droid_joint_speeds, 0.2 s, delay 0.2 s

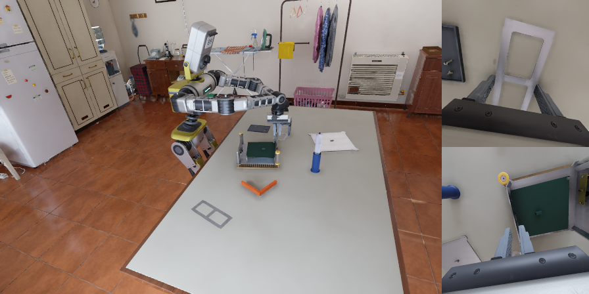R joints 95 12 -100 59 -81 85 -57, 553 -67 167, -1 0 -100, -97 -24 1, 16. L joints 70 34 -87 69 -103 76 122, 528 224 12, 0 0 -100, 100 -8 0, 81. Torso joints 385. Base. Camera 818 -1332 873, -38 77 -52, 92 39 -9

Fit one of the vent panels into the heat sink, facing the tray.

[0.00, 0.01, 0.00, 0.01, 0.00, 0.00, 0.01, 0.85, 0.10, 0.07, 0.04, 0.14, 0.04, 0.13, 0.06, 0.37, 0.000, 0.000, 0.000, 0.00]
